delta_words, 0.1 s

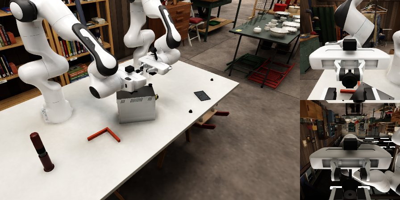R -58 515 978, 70 -1 71, -71 0 70, 17. L -25 515 1013, -70 -1 -72, -72 0 70, 38. Camera 847, 0 58 81, 100 0 0

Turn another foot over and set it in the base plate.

R right 0 close 3 L left 7 near 8 tipaway 0
